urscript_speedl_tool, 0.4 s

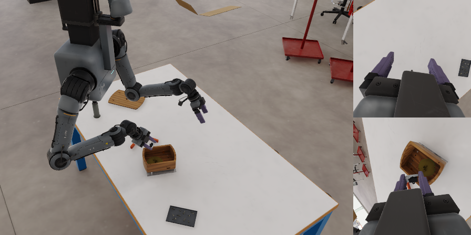R -106 1313 1333, 53 81 26, -47 53 -70, 34. L 190 1243 1505, 47 87 -17, -22 -8 -97, 94. Base. Camera 2277, 2 64 77, 100 -3 0

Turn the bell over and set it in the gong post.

speedl(in_tool([0.003, -0.072, -0.026, 0.54, 0.21, -0.82]), a=5) # right
rq_move(189) # right
speedl(in_tool([-0.002, -0.001, -0.001, -0.01, 0.00, 0.02]), a=5) # left
rq_move(11) # left
set_base([0.000, 0.000, 0.000])
